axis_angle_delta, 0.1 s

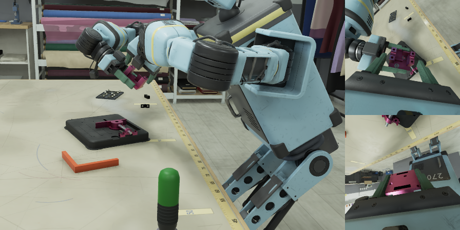R 443 1 205, -71 37 -60, -41 -91 -7, 65. L 431 27 252, 12 -78 -61, -71 36 -60, 83. Base. Camera 554 1347 488, -17 -95 -28, -99 17 4

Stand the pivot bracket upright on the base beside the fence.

right position: 0.0 0.0 0.0; gripper: 5.5
left position: 0.3 -1.9 -1.6; rotation: 0.71 -0.71 0.01 0.6
